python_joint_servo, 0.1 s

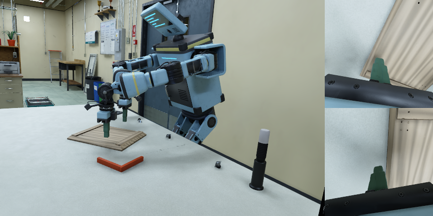R joints 97 6 -98 85 -105 78 -60, 452 41 62, 3 3 -100, 63 78 4, 0. L joints 100 24 -99 50 93 -73 -12, 627 248 56, -3 -3 -100, -63 -78 4, 0. Torso joints 446. Base. Camera 971 1276 419, -52 -83 -20, -85 52 6
right.servo_j([1.697, 0.107, -1.710, 1.480, -1.832, 1.356, -1.046])
right.gripper.move(0.000)
left.servo_j([1.753, 0.418, -1.730, 0.877, 1.619, -1.276, -0.216])
left.gripper.move(0.000)
torso.move(0.446)
base.move(0.000, 0.000, 0.000)

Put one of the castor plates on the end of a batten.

right.servo_j([1.695, 0.105, -1.710, 1.464, -1.828, 1.353, -1.059])
left.servo_j([1.748, 0.399, -1.728, 0.838, 1.625, -1.280, -0.237])
base.move(-0.015, -0.004, 0.036)
